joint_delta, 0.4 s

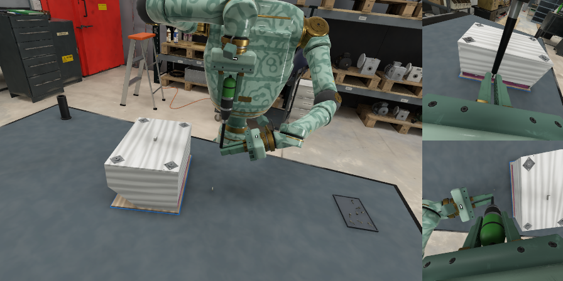R joints 103 25 -90 87 135 -114 97, 503 -102 354, 0 1 -100, 5 -100 -1, 34. L joints 50 13 -60 67 123 -56 119, 502 -88 175, 0 -93 -37, -100 0 0, 7. Torso joints 382. Base. Camera 1129 -148 574, -86 2 -51, -4 99 10

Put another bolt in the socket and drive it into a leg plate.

R512499499497515492503490 L497512504508506494498501
